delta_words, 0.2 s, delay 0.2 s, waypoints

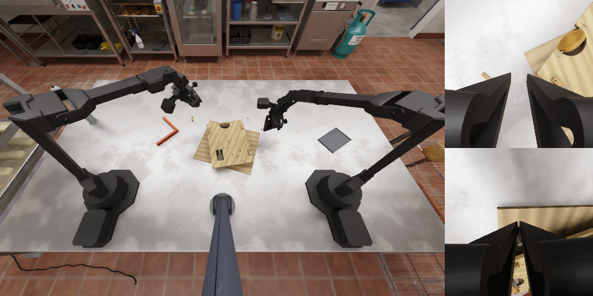R 209 588 449, -36 93 -9, -15 -16 -98, 2. L -121 495 520, 27 92 27, 70 1 -72, 15. Head 0 60. Camera 1412, 0 87 50, 100 0 0

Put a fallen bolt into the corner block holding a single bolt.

R left 49 up 14 away 17 tipaway 3 ccw 8 tipleft 13 close 2 L right 80 up 8 tipaway 5 cw 4 tipright 6 E499500
